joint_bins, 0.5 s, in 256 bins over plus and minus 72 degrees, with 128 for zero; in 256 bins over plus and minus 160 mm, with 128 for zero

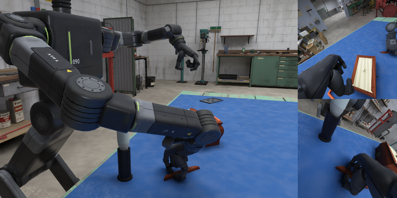R joints 64 17 -84 57 105 -82 -107, 444 -71 -4, 1 -1 -100, -77 64 -2, 8, tips 18 31 106, 18 63 107, 6 45 63, -10 43 56, -22 42 51. L joints 70 92 -62 122 93 -56 26, 389 332 279, -5 -26 -96, -98 18 0, 21, tips 17 -22 106, 17 -72 107, 6 -44 74, -10 -40 66, -21 -39 60. Torso joints 309. Base. Camera 593 -684 401, -35 91 -24, 93 35 -1

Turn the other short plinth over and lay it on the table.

132 132 130 137 129 125 135 0 128 128 128 128 128 128 128 128 128 128 128 128 128 128 128 128 128 128 128 128 128 128 56 128 128 128 128 128 128 128 128 128 128 128 128 128 128 128 128 128 128 128
